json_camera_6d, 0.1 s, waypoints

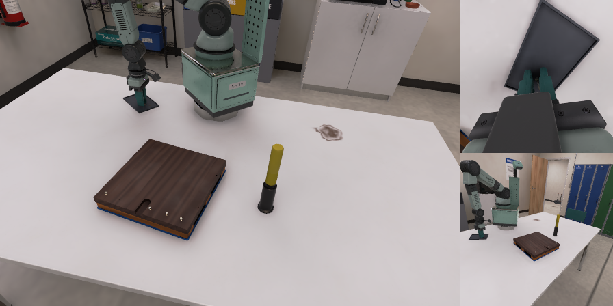R -380 -223 1265, -6 76 64, 18 -62 76, 15. Camera 684, 5 -76 -65
{"arm": {"position": [-0.380, -0.223, 1.265], "rotation": [-0.982, -0.161, 0.102, 0.181, -0.624, 0.760], "gripper": 0.015}}

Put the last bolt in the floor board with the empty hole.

{"arm": {"position": [-0.381, -0.222, 1.266], "rotation": [-0.984, -0.157, 0.088, 0.168, -0.629, 0.759], "gripper": 0.014}}
